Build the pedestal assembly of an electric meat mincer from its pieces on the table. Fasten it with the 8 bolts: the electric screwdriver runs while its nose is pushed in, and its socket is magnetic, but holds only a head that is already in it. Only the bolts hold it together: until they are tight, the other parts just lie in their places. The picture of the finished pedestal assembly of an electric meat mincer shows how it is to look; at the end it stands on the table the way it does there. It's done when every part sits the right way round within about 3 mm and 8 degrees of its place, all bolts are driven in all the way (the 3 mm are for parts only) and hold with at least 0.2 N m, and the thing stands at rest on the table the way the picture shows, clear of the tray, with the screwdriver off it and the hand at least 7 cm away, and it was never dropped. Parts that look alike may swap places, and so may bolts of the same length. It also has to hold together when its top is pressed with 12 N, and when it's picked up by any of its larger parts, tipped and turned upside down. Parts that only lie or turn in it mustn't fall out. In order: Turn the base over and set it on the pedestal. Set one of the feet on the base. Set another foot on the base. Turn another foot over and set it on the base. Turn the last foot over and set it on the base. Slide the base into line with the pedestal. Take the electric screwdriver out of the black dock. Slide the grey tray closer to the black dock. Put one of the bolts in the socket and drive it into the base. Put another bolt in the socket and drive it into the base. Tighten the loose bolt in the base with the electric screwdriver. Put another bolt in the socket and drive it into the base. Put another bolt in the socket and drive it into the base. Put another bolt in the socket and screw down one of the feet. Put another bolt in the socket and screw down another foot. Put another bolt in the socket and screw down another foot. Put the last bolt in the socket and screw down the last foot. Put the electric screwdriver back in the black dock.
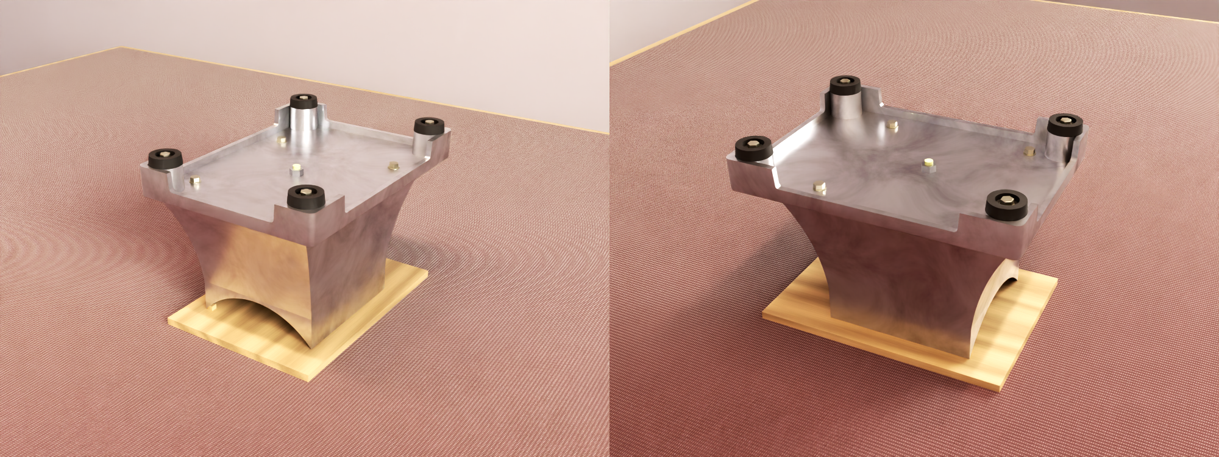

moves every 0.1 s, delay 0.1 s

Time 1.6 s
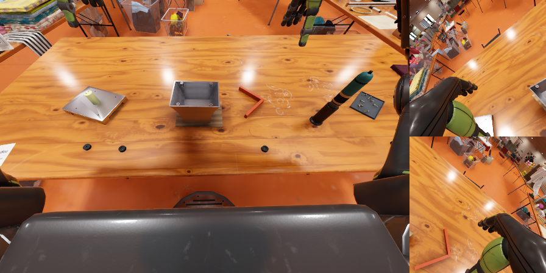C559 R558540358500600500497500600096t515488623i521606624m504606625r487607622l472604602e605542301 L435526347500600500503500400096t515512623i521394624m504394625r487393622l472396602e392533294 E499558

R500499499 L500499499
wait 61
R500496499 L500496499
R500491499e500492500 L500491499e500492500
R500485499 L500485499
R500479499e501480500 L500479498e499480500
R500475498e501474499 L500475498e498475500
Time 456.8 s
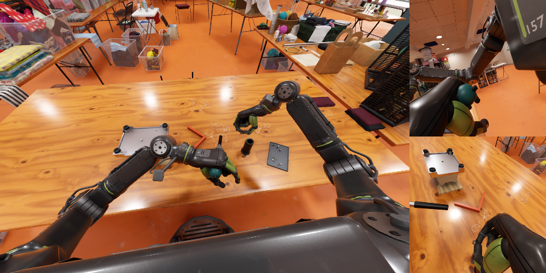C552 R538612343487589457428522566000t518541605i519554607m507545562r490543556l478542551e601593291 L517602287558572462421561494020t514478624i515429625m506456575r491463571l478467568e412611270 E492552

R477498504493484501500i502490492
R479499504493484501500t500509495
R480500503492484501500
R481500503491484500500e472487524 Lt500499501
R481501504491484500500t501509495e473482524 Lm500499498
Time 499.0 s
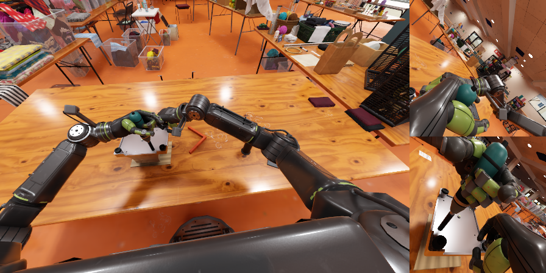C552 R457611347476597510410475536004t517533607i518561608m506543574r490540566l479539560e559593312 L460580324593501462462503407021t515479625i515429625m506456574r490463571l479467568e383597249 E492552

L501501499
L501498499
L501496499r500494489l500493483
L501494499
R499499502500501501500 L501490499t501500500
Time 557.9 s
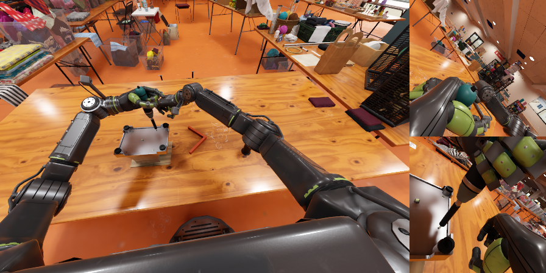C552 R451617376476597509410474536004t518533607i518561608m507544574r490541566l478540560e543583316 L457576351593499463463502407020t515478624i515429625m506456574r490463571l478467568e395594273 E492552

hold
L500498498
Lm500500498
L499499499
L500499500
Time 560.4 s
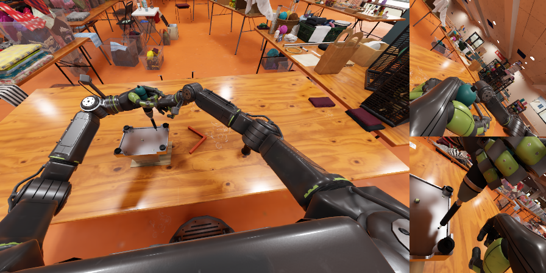C552 R451617376476597509410474536004t518533607i518561608m507544574r490541566l478540560e543583316 L457575351593500463463502407020t515478624i515429625m506456574r490463571l478467568e395594273 E492552

Lr500495489
Lm501500498
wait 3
Lm500500498
Lt500500501
hold
Lm499500498
L501498499
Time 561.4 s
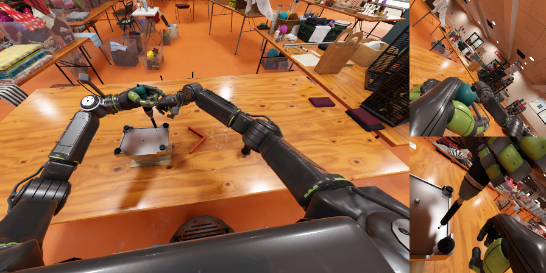C552 R451617376476597509410474536004t518533607i518561608m507544574r490541566l478540560e543583316 L458574351593499463463502407020t515478625i515429625m507456574r491463571l478467568e395594273 E492552

hold
Lt500499499
hold
Lm500500498
hold
hold
hold
hold
Lm501500498
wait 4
Lm500500498
Lr499495489
Lt500501500m499500498l499493484
hold
hold
Ll500492484
hold
Lt501499500
hold
L501499499
L501500499l500492484
L501501498m501499499l501492483
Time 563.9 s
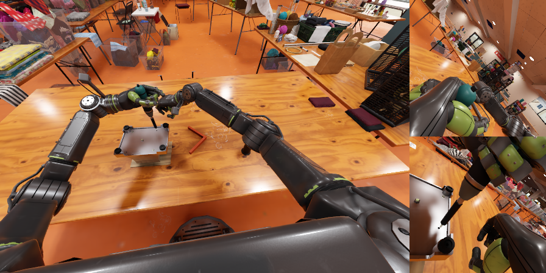C552 R451617376476597509410474536004t518533607i518561608m507544574r490541566l478540560e543583316 L458574351593499463463502407020t515478624i515429625m506457574r490463571l478467568e395594273 E492552

L502501498
L502500498t500499500
L501500499m500500498l500493484
Lr500494489
L500499499
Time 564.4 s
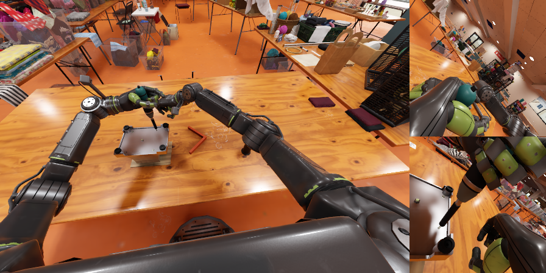C552 R451617376476597509410474536004t518533607i518561608m507544574r490541566l478540560e543583316 L458575351593499463463502407020t516477624i515429625m507456575r490463571l478467568e395594273 E492552

Lt499500500
L500499498
L500499499m499500498
hold
hold
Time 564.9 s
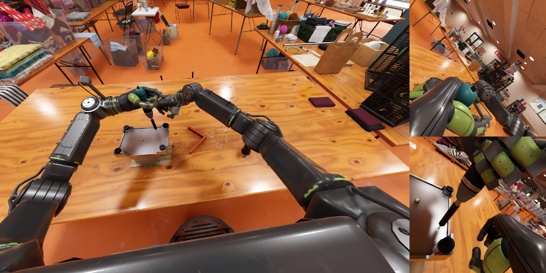C552 R451617376476597509410474536004t518533607i518561608m507544574r490541566l478540560e543583316 L457576351593499463463502407020t515477624i515429625m506456574r491463571l478467568e395595273 E492552

L502499500
L503499500m500500498
L503498499
L502498498
L502498497r499495489
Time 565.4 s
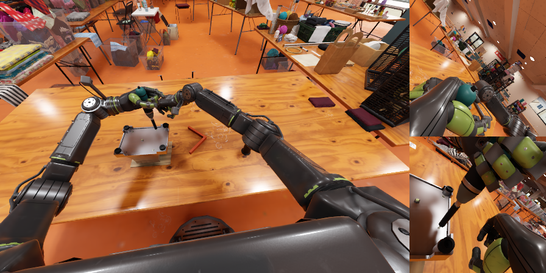C552 R451617376476597509410474536004t518533607i518561608m507544574r490541566l478540560e543583316 L457576351593499463463502407020t515477624i515429625m506456574r491463571l478467568e396595273 E492552

L501498497
L500497497
L499497498m501500498
L499498499
L501499500t500501500
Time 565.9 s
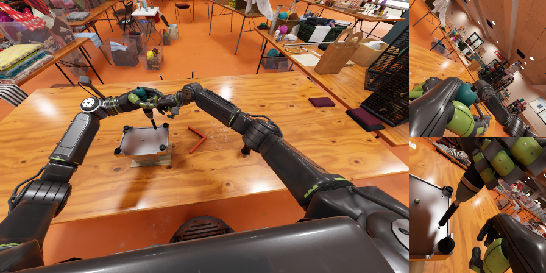C552 R451617376476597509410474536004t518533607i518561608m507544574r490541566l478540560e543583316 L457576351593500463463503407020t515477624i515429625m506456574r490463571l478467568e395595272 E492552

L503500500
hold
L501501499m500500498
Lt501500500
Lm499500498
hold
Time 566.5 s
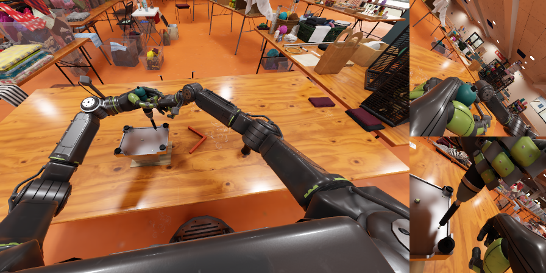C552 R451617376476597509410474536004t518533607i518561608m507544574r490541566l478540560e542583316 L457576351593500463463502407021t515478624i515429625m507456574r490463571l478467568e395594273 E492552

Lt500499500r500494489
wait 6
Lm500500499r499495489
L502498500
L502495499
L501493499t499499500m501500498
L501492498
L502493498
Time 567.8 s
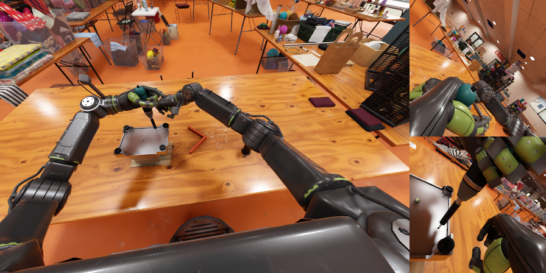C552 R451617376476597509410474536004t518533607i518561608m507544574r490541566l478540560e543583316 L457575351593500463463502407020t515477624i515429625m506456574r490463571l478467568e395594273 E492552

hold
hold
Lm500500498
hold
L501498498m499500498
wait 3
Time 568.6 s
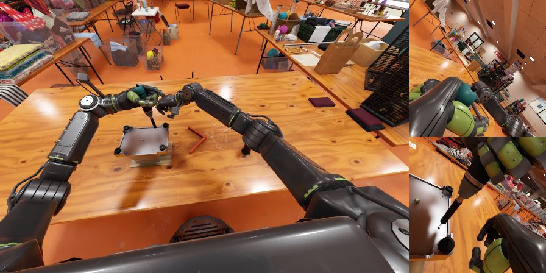C552 R451617376476597509410474536004t518533607i518561608m507544574r490541566l478540560e543583316 L457574351593499463463502407019t515477624i515429625m506457574r490463571l478467568e395594273 E492552

Lt500500501
hold
hold
Lt501500500
hold
Lt501499499
hold
Lm501499498r500494489
hold
hold
hold
hold
Lt499500500
Lm499500499
hold
Lr499495489
Lm500500498
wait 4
Lt500501500
hold
L501499499t501500500
L502500500l500492484
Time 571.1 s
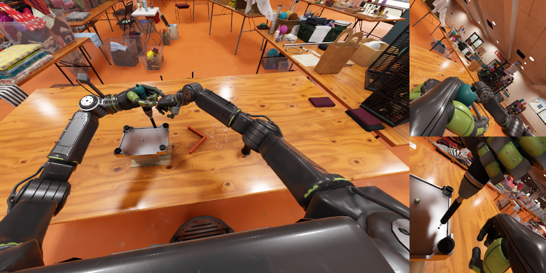C552 R451617376476597509410474536004t518533607i518561608m507544574r490541566l478540560e543583316 L457574351593499463463502407021t515478624i515429625m506456574r490463571l478467568e395594273 E492552

hold
L503500499
L502501498
L502501498
L501500498
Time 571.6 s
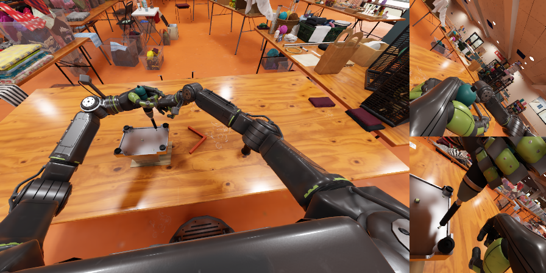C552 R451617376476597509410474536004t518533607i518561608m507544574r490541566l478540560e543583316 L458575351593499463463502407020t515478624i515429625m506456574r490463571l478467568e395594273 E492552

hold
L500499499t500499500
L500499499r500494489
L500498499
L500498500
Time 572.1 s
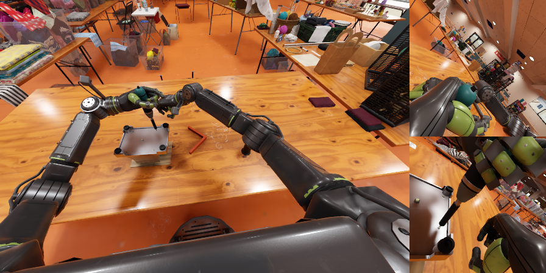C552 R451617376476597509410474536004t518533607i518561608m507544574r490541566l478540560e543583316 L457576351593499463463502407020t515478624i515429625m506456574r491463571l478467568e395595273 E492552

hold
L502499500t499500500e499496503
L503499500
L503498499
hold
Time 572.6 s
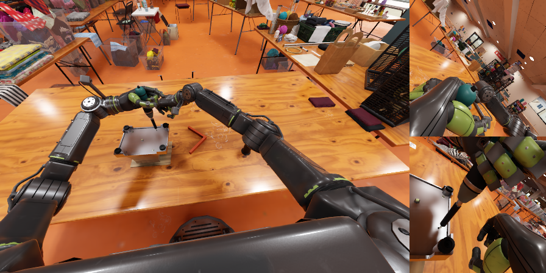C552 R451617376476597509410474536004t518533607i518561608m507544574r490541566l478540560e543583316 L457576352593500463463502407020t515478624i515429625m506456574r491463571l478467568e395594273 E492552

L502499498r499495489
L501499497
L501499496
L500499497m501500498
L499499499
